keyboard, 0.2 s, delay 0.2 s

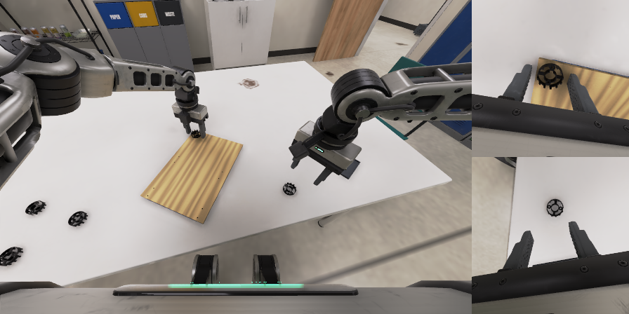R 180 338 217, 0 100 1, -69 -1 73, 56. L -158 430 458, -1 100 -1, 93 0 -37, 56. Base. Head 0 52. Camera 451, 0 79 62, 100 0 0

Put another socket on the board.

R> a2 f5 w1 e12 z3 L> a1 r15 s1
